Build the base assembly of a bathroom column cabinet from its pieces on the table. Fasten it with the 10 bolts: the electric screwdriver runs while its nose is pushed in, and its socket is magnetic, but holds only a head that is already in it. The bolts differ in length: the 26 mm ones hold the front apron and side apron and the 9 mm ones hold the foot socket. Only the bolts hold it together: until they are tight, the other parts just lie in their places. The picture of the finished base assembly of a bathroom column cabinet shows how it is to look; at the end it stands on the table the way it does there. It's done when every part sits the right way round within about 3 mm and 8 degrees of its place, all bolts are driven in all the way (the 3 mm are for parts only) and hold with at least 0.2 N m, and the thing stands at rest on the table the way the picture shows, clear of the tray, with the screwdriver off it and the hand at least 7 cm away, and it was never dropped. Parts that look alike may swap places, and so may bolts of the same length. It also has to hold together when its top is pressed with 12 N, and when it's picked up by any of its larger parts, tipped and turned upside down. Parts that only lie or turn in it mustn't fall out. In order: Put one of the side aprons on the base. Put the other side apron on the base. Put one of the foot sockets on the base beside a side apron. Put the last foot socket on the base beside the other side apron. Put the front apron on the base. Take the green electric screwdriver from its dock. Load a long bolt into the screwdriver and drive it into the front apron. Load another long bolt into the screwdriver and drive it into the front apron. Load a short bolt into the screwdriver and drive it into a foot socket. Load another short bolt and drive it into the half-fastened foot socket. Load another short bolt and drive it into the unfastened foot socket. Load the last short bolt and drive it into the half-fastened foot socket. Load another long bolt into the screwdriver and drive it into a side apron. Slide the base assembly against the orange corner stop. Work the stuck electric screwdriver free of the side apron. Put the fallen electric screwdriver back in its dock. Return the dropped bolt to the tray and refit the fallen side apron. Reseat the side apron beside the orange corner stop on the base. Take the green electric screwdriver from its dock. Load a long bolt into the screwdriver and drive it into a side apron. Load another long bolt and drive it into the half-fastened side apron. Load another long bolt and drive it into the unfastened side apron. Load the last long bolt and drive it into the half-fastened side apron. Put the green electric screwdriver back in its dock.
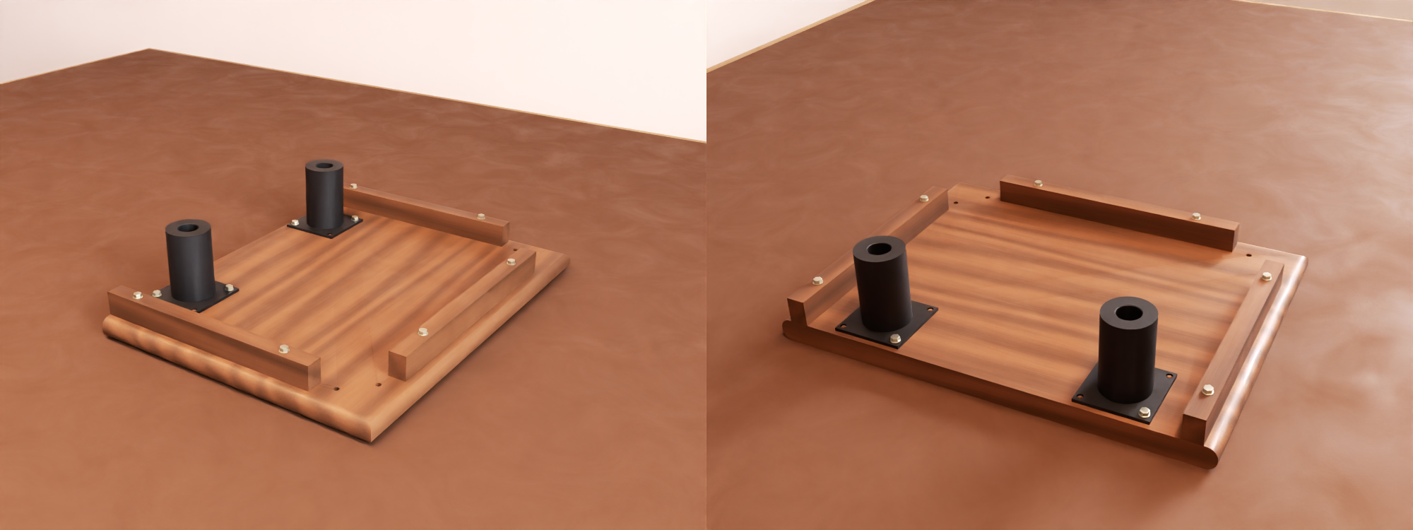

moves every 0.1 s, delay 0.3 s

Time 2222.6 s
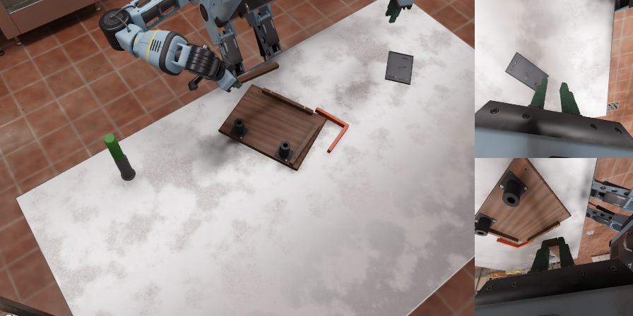C561 R503756460547582533443499583019e413723483 L641758537500600500483500598026e665723607

B502493500
B502488500
B503484500
B504481500
R500500500 B505478500
B505475500
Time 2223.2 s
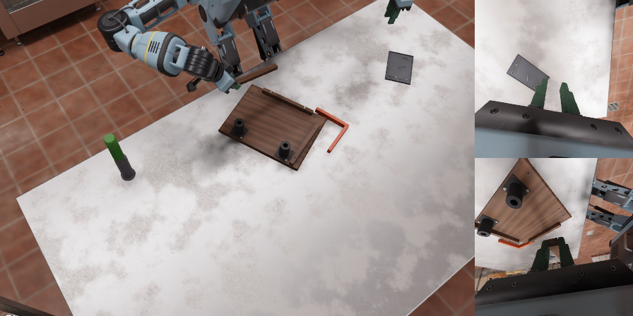C561 R500756457547582533444499583019e409723480 L638758534500600500483500598026e661723603

B506472500
B507470500
B507468500
B507466500
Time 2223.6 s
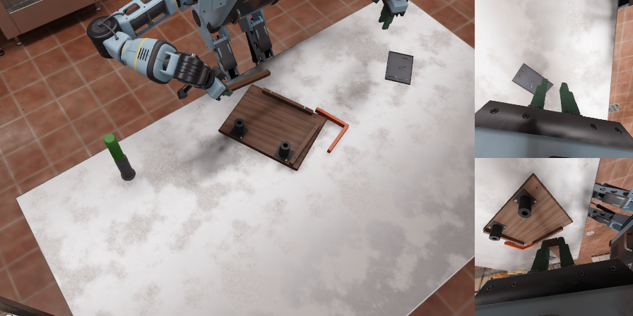C561 R493756450547582533444499583019e402723472 L631758526500600500483500598026e654723595

B507464500
B508463500
B508463500
B508463500
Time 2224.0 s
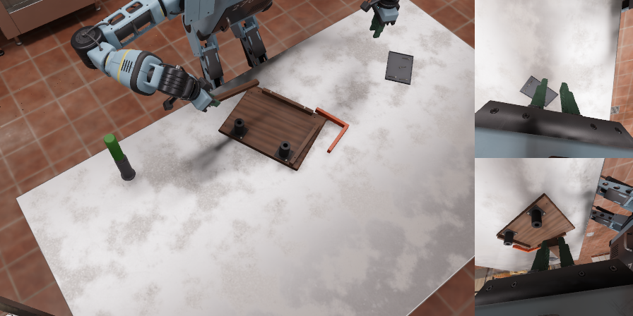C561 R483756439547582533443499583019e391723460 L621758515500600500483500598026e643723584

B508463500
B508463500
B508464500
B507466500
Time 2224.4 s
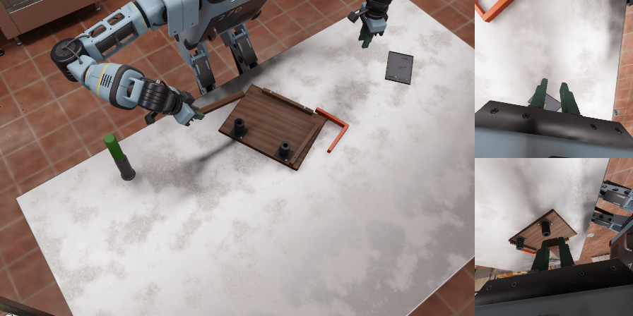C561 R471756426547582533443499583019e380723448 L609758503500600500483500598026e631723572

B506468500
B506471500
B506473500
B506476500
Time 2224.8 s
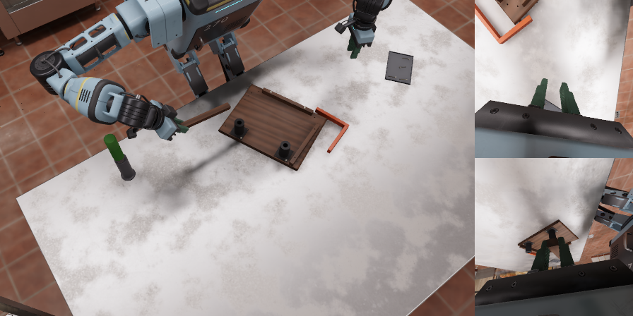C561 R460756414547581533443499583019e369723437 L598758491500600501483499598026e621723560

B505479500
B504483500
B502486500
B502490500
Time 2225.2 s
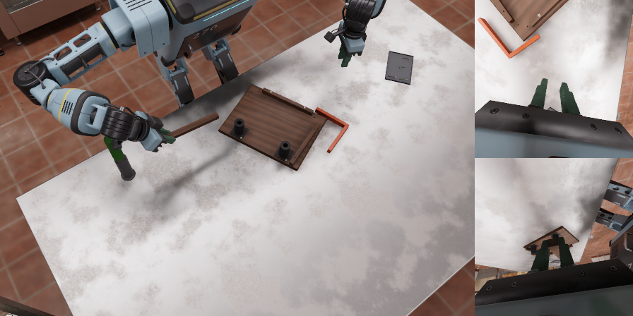C561 R452756406547581533444499583019e361723428 L590758482500600501483499598026e613723552

B501494500
hold
hold
hold
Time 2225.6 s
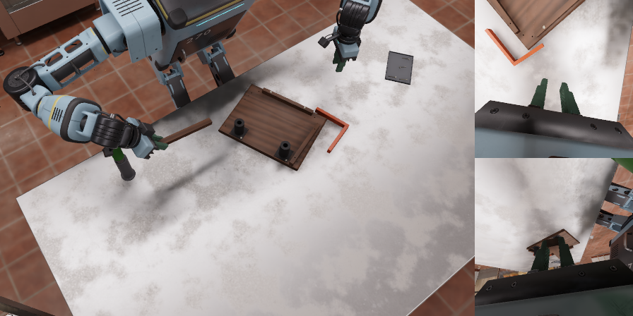C561 R448756402548581533443499583019e358723425 L586758479500600501483500598026e610723549

hold
hold
hold
hold
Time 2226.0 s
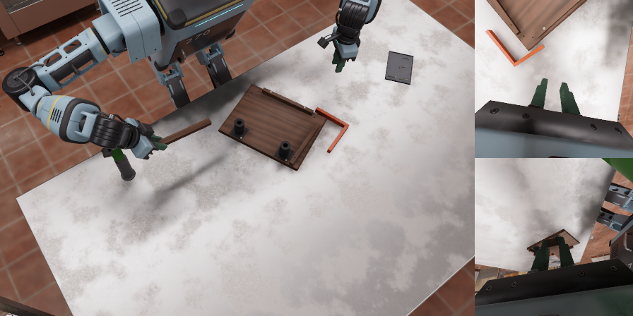C561 R448756402547582533444499583019e358723425 L586758479500600500483500598026e610723549

hold
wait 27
L500500500500500500504
R504500501499498499500 L497500498500498501500
R509501502497496497500 L492500496500496503500
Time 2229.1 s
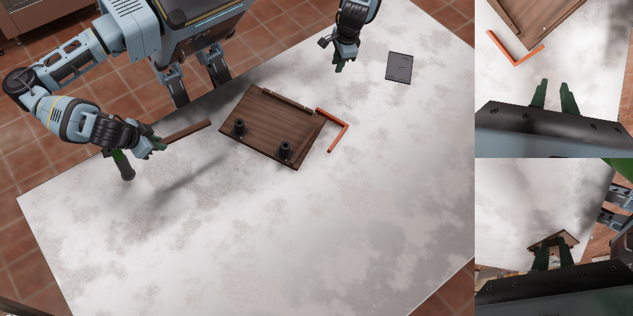C561 R448756402547582533443499583019e358723425 L586758478500600500483500598026e610723549

R516501502495492495500 L486500492500493505500
R523500503493489494500e511436487 L481500487500490508500
R529499503491486492500 L477500484500487510504
R540501507489481489500 L469502478500482513500
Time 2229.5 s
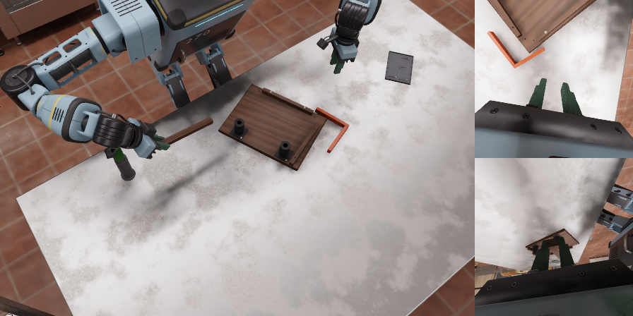C561 R452757403549581533438505578019e358714423 L582758477496600500476499597030e609724546

R548500509486478487500 L461503472500477515504
R552500509485476486500 L458501471501475517500
R552500508485475485500 L457499472500476518505
R553501508485475485500 L458499472499476517500
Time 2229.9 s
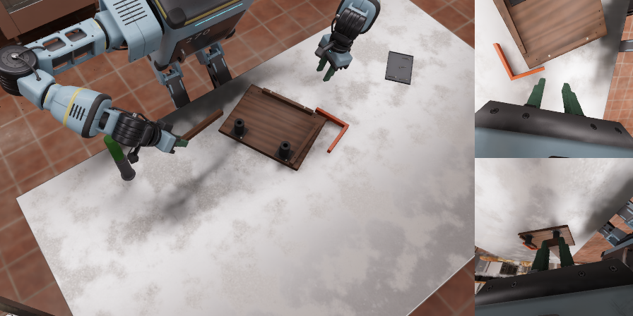C561 R468757405551579533422527556019e371690414 L569758467478597497452492587038e608728537

R553500509485475485500 L459499472500475517503
R551500511484475485500 L460497470500475518500
R549500511485476485500 L461496469500476517500e493513485
R546500511486477486500 L464496472499478516500
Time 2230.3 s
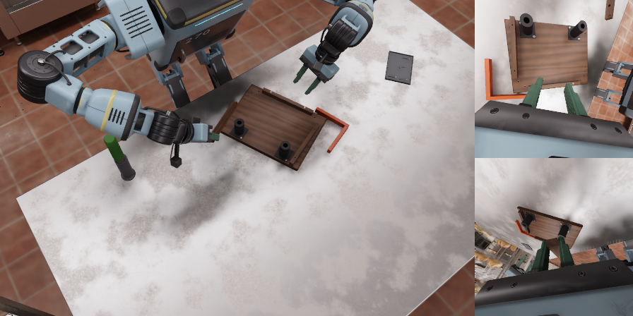C561 R492757409555576536417553515019e391687403 L550758454456589485427475564046e605734529

R542499510487479487500 L468497477499480514500
R535498508490483489500 L474498482499484511500
R526499506492487492500 L479499486499488508500
R517500504495492495500 L486499491500492505500
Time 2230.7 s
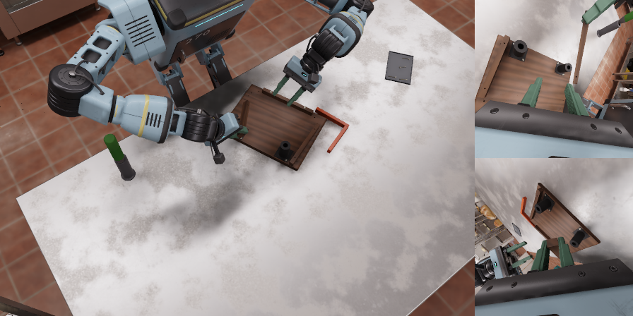C561 R512757414557572539431568475019e408690397 L534756442444577468418456537046e601740522

R510500502497496497500 L492499496500495503500
R504500501
R501500500500499500500 L499500500
hold
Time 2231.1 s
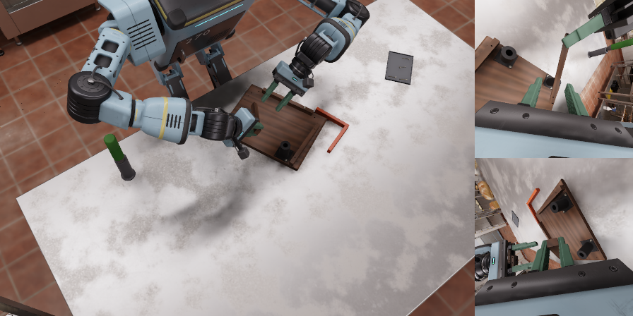C561 R520757416557571541442571460019e416693396 L527756437443571460418449526046e599743520

R500500500500500500500
hold
hold
hold
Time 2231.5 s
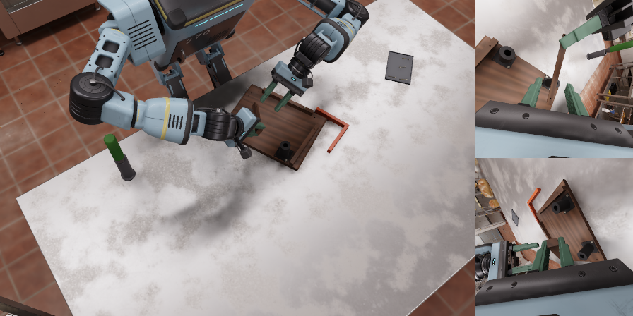C561 R520757416557571541442571459019e416693395 L527756437443571459418449525046e599743520

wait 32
L502499501
L505498504
L512494509
L521488515
L529483520
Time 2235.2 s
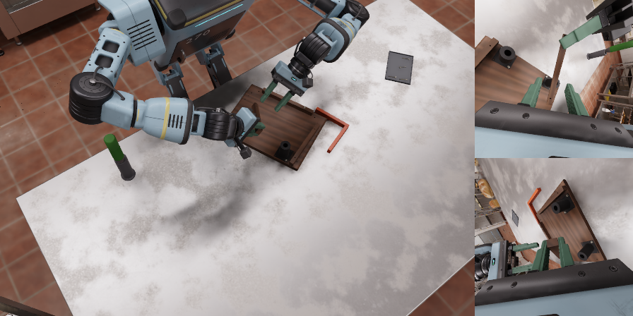C561 R520757416557571541442571459019e416693395 L528756437443571459418449526046e600743521

L533480524
L534479525
L532479524
L527482520
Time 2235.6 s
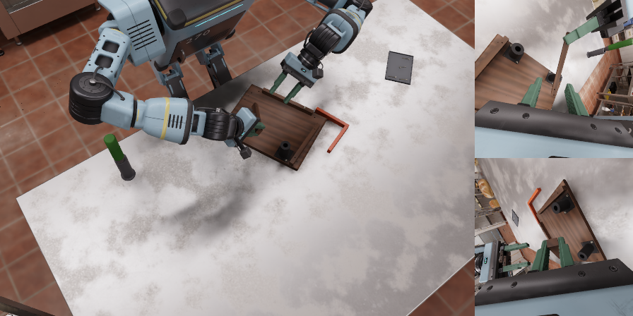C561 R520757416557571541442571459019e416693395 L538750445443571459418449526046e605739532

L522485516
L517489511
L512494506
L507497503
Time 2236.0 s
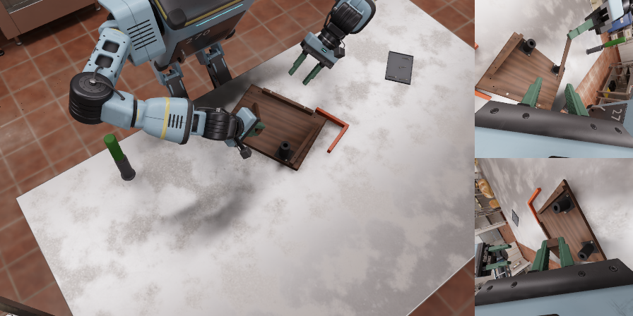C561 R520757416557571541442571459019e416693395 L551741455443571459418449526046e608733544

hold
hold
hold
hold
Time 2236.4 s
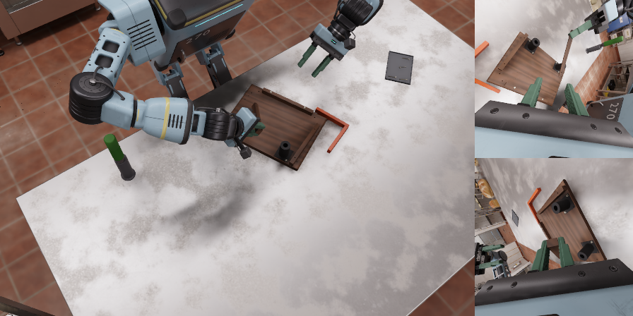C561 R520757416557571541442571459019e416693395 L556738458443571459418449526046e608732547

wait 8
R499501501503502502500
R498501501507505505500
R497502502513509510500
R497502503519513515500
R496503504522515518500
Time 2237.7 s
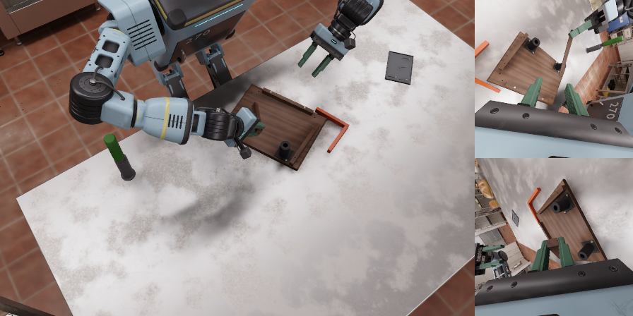C561 R520757416557571542439571463019e416693395 L556739458443571459418449526046e608732547

R496504505523516518500
R496503505524517518500 L497501498499503497500
R496501504524517518500 L494503495498506492500
R495501504524517519500 L488505491496511484500e500494475
